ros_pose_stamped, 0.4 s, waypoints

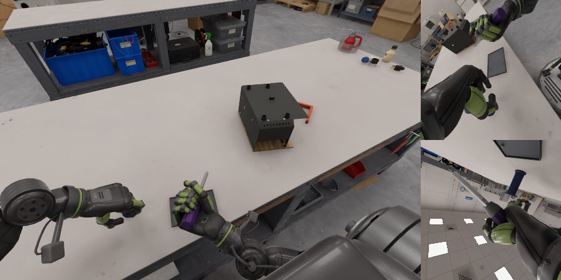R 346 -92 202, 63 11 77, 57 61 -55, 0, tips 35 64 103, 20 39 66, 5 37 67, -9 32 64, -23 35 64. L 376 66 93, 0 -4 -100, -10 99 -4, 6, tips 18 -32 107, 18 -62 108, 6 -43 74, -10 -40 66, -21 -39 60. Base. Head -26 46. Camera 93 -36 606, 62 -31 -72, -44 -90 0
right_pose: {position: {x: 0.3457, y: -0.0917, z: 0.2022}, orientation: {x: -0.195, y: 0.278, z: -0.399, w: 0.852}}
right_gripper: {position: 0.0000}
right_thumb: {thumb_x: 0.0348, thumb_y: 0.0642, thumb_z: 0.1026}
right_index: {index_x: 0.0202, index_y: 0.0391, index_z: 0.0664}
right_middle: {middle_x: 0.0054, middle_y: 0.0373, middle_z: 0.0670}
right_ring: {ring_x: -0.0091, ring_y: 0.0323, ring_z: 0.0639}
right_little: {little_x: -0.0234, little_y: 0.0348, little_z: 0.0635}
left_pose: {position: {x: 0.3761, y: 0.0665, z: 0.0935}, orientation: {x: -0.050, y: 0.999, z: -0.020, w: 0.000}}
left_gripper: {position: 0.0056}
left_thumb: {thumb_x: 0.0177, thumb_y: -0.0324, thumb_z: 0.1066}
left_index: {index_x: 0.0178, index_y: -0.0625, index_z: 0.1083}
left_middle: {middle_x: 0.0061, middle_y: -0.0434, middle_z: 0.0739}
left_ring: {ring_x: -0.0100, ring_y: -0.0400, ring_z: 0.0662}
left_little: {little_x: -0.0212, little_y: -0.0390, little_z: 0.0595}
base: {forward: 0.0000, left: 0.0000, turn_left: 0.000}
head: {pan: -0.458, tilt: 0.802}

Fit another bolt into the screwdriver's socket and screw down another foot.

right_pose: {position: {x: 0.4094, y: -0.2140, z: 0.2809}, orientation: {x: -0.004, y: 0.391, z: -0.470, w: 0.792}}
right_thumb: {thumb_x: 0.0342, thumb_y: 0.0650, thumb_z: 0.1023}
right_index: {index_x: 0.0203, index_y: 0.0471, index_z: 0.0574}
right_middle: {middle_x: 0.0046, middle_y: 0.0463, middle_z: 0.0570}
right_ring: {ring_x: -0.0106, ring_y: 0.0424, ring_z: 0.0512}
right_little: {little_x: -0.0222, little_y: 0.0398, little_z: 0.0455}
left_pose: {position: {x: 0.3758, y: 0.0666, z: 0.0935}, orientation: {x: -0.050, y: 0.999, z: -0.020, w: 0.000}}
left_gripper: {position: 0.0055}
left_thumb: {thumb_x: 0.0177, thumb_y: -0.0323, thumb_z: 0.1066}
left_index: {index_x: 0.0172, index_y: -0.0627, index_z: 0.1082}
left_middle: {middle_x: 0.0060, middle_y: -0.0436, middle_z: 0.0742}
left_ring: {ring_x: -0.0100, ring_y: -0.0400, ring_z: 0.0663}
left_little: {little_x: -0.0207, little_y: -0.0390, little_z: 0.0587}
head: {pan: -0.456, tilt: 0.802}
